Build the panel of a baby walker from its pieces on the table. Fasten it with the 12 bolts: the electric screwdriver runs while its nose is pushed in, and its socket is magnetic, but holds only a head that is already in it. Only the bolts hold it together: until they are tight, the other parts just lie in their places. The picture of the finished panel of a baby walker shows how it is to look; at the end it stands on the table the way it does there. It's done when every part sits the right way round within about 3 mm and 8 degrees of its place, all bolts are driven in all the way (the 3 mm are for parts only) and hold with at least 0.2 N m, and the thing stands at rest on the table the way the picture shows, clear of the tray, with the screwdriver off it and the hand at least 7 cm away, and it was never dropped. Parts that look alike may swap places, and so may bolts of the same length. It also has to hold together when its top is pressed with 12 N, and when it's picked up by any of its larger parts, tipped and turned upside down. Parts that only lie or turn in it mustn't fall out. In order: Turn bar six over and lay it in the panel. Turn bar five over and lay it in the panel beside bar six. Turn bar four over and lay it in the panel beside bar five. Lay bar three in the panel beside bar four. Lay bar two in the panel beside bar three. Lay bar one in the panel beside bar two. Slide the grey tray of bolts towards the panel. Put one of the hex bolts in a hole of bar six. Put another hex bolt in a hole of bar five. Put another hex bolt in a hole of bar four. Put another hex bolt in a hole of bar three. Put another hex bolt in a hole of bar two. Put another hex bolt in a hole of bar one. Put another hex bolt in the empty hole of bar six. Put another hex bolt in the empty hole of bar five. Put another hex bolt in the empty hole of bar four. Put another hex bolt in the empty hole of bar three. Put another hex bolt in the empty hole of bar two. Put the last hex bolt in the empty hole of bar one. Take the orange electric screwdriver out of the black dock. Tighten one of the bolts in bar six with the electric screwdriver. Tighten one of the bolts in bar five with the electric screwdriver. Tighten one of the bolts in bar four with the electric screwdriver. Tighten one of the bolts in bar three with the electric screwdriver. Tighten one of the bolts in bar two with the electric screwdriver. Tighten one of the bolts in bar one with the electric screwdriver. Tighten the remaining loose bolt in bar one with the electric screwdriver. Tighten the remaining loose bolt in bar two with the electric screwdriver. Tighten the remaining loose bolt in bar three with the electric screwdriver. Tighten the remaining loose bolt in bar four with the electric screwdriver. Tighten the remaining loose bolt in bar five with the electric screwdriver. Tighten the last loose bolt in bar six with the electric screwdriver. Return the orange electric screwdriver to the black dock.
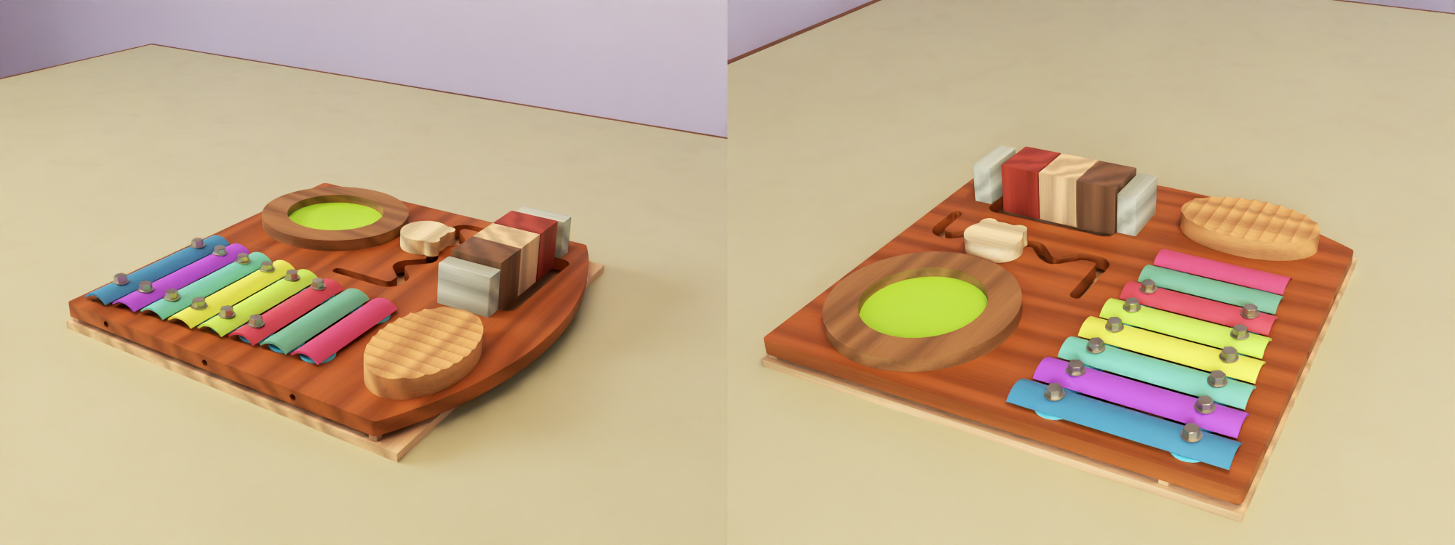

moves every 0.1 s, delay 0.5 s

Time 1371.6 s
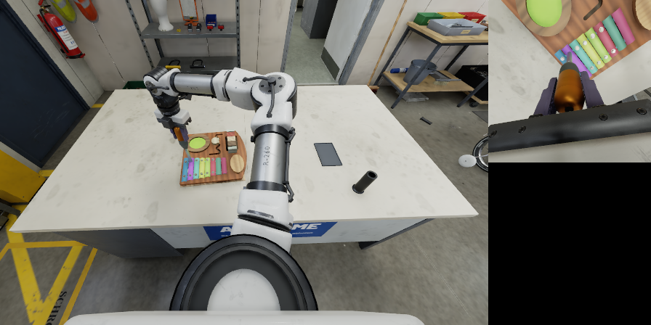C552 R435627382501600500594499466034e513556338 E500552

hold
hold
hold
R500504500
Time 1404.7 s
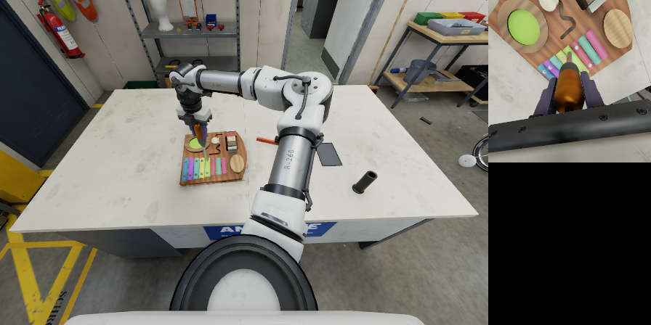C552 R454625383501600500594499466035e528554334 E500552

hold
hold
R500504500
hold
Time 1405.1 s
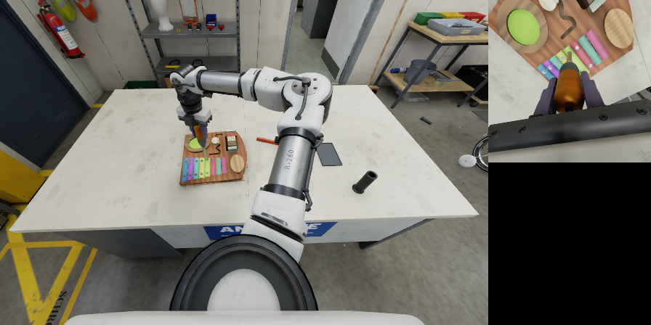C552 R454626383501600500594500466035e528554334 E500552

hold
R500503501
R500504501
hold
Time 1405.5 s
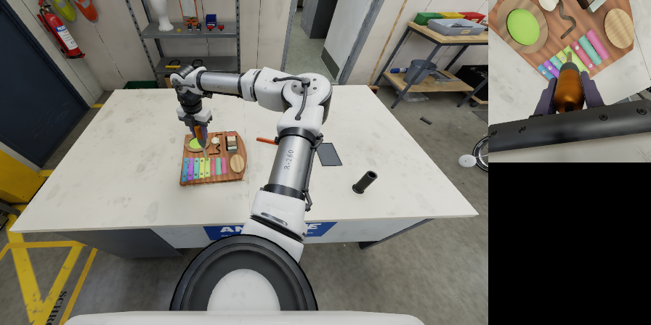C552 R454626383501600500594499466035e528555334 E500552

R500504500
hold
R500504500
hold
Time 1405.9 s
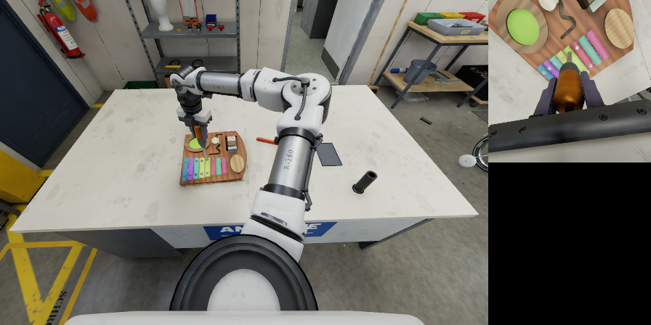C552 R454626384501600500594499466035e528555334 E500552

R499504500
hold
hold
hold
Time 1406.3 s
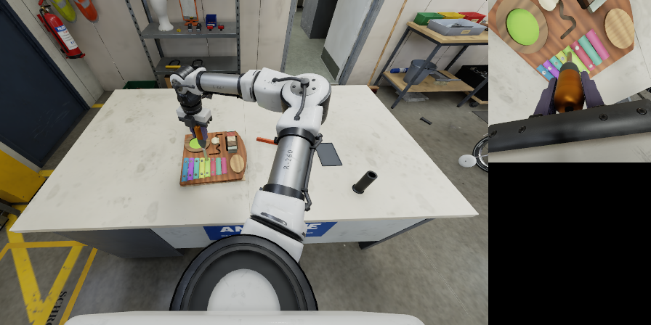C552 R454627384501600500594499466035e528555334 E500552

hold
R500504500
hold
hold
